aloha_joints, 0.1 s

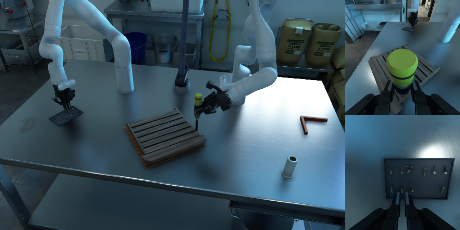R joints -62 37 -28 122 35 29 70, 327 -572 42, 0 0 -100, 88 -47 0, 8. L joints -2 31 13 122 -67 68 -27, 423 152 186, 3 -81 -59, -100 -3 -1, 31. Camera 1415 219 914, -78 -15 -61, -19 98 0
[-0.038, 0.542, 0.222, 2.134, -1.169, 1.193, -0.474, 0.37, -1.089, 0.649, -0.484, 2.121, 0.609, 0.511, 1.225, 0.09]

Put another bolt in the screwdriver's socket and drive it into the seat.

[-0.041, 0.551, 0.220, 2.137, -1.175, 1.190, -0.461, 0.00, -1.076, 0.657, -0.467, 2.131, 0.622, 0.489, 1.211, 0.11]
